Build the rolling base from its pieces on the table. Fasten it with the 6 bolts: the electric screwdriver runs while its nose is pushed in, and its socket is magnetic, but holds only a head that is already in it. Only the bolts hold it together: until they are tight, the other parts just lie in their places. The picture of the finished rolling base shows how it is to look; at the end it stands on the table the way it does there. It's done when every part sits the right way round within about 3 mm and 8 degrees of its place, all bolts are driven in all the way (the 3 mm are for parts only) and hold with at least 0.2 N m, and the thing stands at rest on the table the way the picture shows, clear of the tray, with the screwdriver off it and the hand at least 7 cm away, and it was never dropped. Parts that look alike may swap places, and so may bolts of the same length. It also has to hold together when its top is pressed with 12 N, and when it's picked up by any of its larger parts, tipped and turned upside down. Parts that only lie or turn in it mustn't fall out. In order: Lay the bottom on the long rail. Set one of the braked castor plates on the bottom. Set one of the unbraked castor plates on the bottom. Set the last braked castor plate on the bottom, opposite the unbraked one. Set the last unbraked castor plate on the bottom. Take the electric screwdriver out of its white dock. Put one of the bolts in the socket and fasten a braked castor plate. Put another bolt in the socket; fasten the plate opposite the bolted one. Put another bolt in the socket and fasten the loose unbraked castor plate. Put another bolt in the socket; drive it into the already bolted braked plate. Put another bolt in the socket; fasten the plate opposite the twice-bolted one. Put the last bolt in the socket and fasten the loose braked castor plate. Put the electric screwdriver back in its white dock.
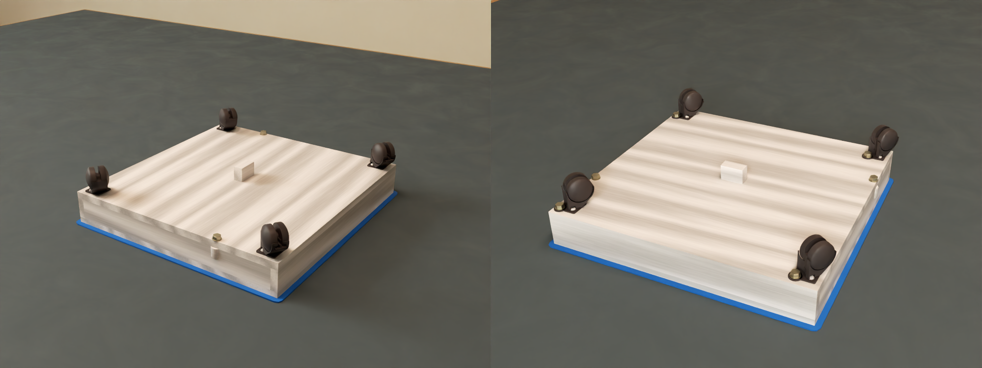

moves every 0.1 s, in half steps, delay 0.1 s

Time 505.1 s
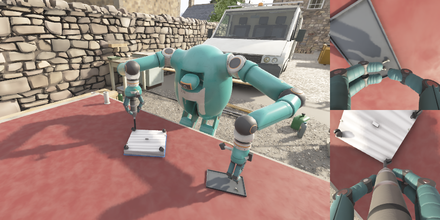C525 R461600458498600499413498450024t500479645i512521647m488520646e436557527 L577632373505600495570500571008t500513629i512488631m488488631e638563414

R500498503
R499498501
hold
R499500499
hold
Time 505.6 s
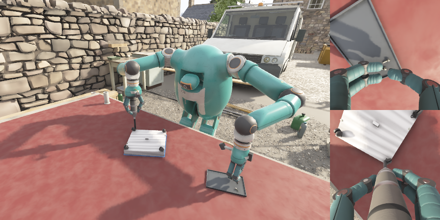C525 R461600458498600499413498450024t500479645i512521647m488520646e436557527 L577632373505600495570500571008t500513629i512488631m488488631e638563414

R503502500
hold
R503500503
R500500503
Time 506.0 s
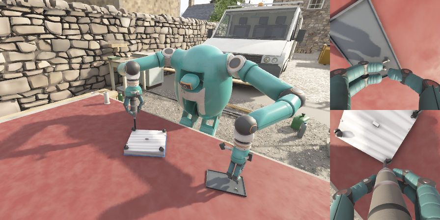C525 R461600458498600499413498450024t500479645i512521647m488520646e436557527 L577632373505600495570500571008t500513629i512488631m488488631e638563414

R499500501
hold
hold
R500500500
hold
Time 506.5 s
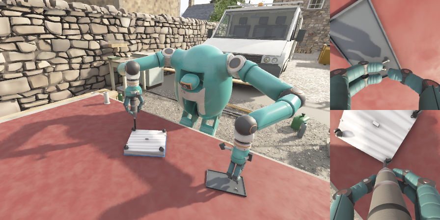C525 R461600458498600499413498450024t500479645i512521647m488520646e436557527 L577632373505600495570500571008t500513629i512488631m488488631e638563414

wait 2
Re510534493
R500502500
R499504501
R500506500
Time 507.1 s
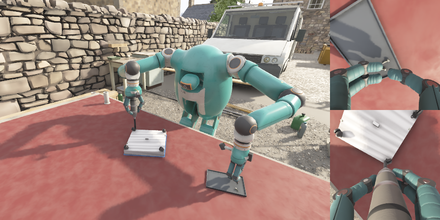C525 R461600458498600499413498450024t500479645i512521647m488520646e438562526 L577632373505600495570500571008t500513629i512488631m488488631e638563414

R500508500
hold
R499508501
hold
